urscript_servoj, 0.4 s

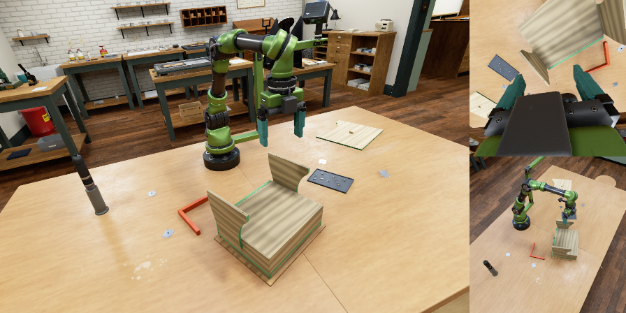R joints -9 20 -2 72 -33 107 -26, 437 61 1058, 0 0 -100, 0 -100 0, 94. Camera 957 -238 1350, -83 26 -50, 35 93 -9
servoj([-0.1563, 0.3444, -0.0264, 1.2590, -0.5844, 1.8655, -0.4625])
rq_move(0)

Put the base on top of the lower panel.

servoj([-0.1471, 0.3394, -0.0192, 1.2676, -0.5732, 1.8416, -0.4999])
